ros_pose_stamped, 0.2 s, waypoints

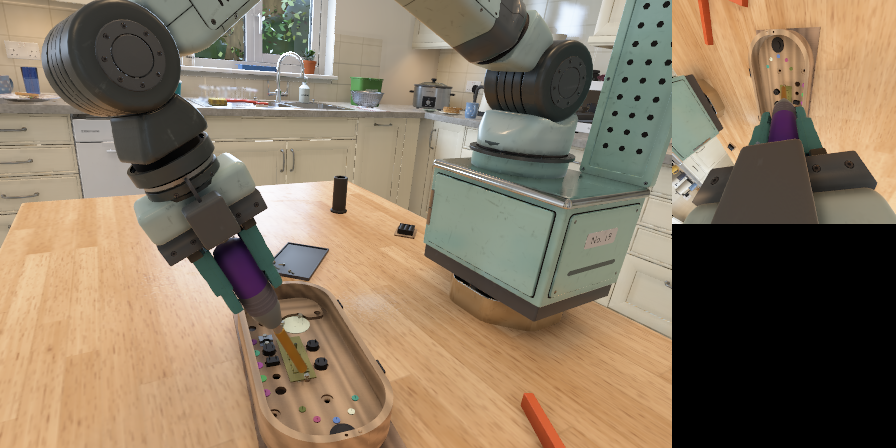R 494 63 167, -45 0 -89, 89 1 -45, 34. Camera 606 414 370, -47 -81 -35, -87 48 7
pose: {position: {x: 0.4942, y: 0.0627, z: 0.1669}, orientation: {x: -0.684, y: -0.692, z: 0.163, w: 0.163}}
gripper: {position: 0.0344}

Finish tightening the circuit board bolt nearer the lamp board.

pose: {position: {x: 0.4904, y: 0.0588, z: 0.1707}, orientation: {x: -0.686, y: -0.693, z: 0.157, w: 0.156}}
gripper: {position: 0.0000}
